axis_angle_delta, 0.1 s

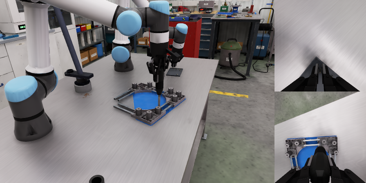R 521 -101 955, -1 1 -100, -34 -94 -1, 34. L 425 517 804, -21 23 -95, 72 70 1, 8. Camera 791 -895 1283, -39 81 -43, 91 41 -4

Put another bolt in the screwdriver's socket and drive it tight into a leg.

right position: 0.0 0.0 0.0; gripper: 2.5
left position: 0.0 0.0 0.0; gripper: 0.9
